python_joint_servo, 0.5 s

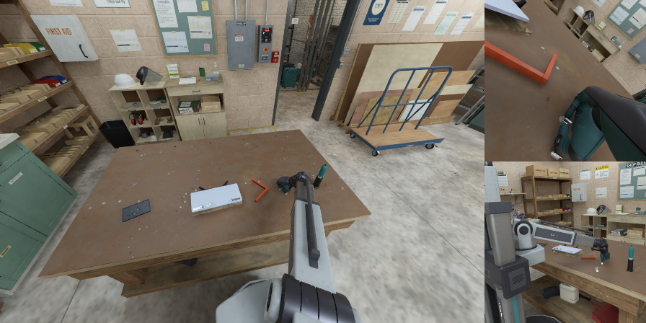R joints 29 72 136 35 -53 -67, 661 -228 -2, 0 0 -100, 93 37 0, 0, tips 17 34 104, 18 61 104, 6 36 86, -9 32 78, -18 32 71. Torso joints 645. Base. Camera 36 155 872, 73 -13 -67, -18 -98 0
arm.servo_j([0.502, 1.264, 0.136, 0.618, -0.924, -1.176])
arm.gripper.move(0.000)
arm.move_thumb(0.017, 0.034, 0.104)
arm.move_index(0.018, 0.061, 0.104)
arm.move_middle(0.006, 0.036, 0.086)
arm.move_ring(-0.009, 0.032, 0.078)
arm.move_little(-0.018, 0.032, 0.071)
torso.move(0.645)
base.move(0.000, 0.000, 0.000)

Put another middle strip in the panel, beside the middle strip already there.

arm.servo_j([0.501, 1.261, 0.137, 0.619, -0.920, -1.179])
arm.move_thumb(0.017, 0.039, 0.104)
arm.move_index(0.018, 0.057, 0.103)
arm.move_little(-0.018, 0.033, 0.070)
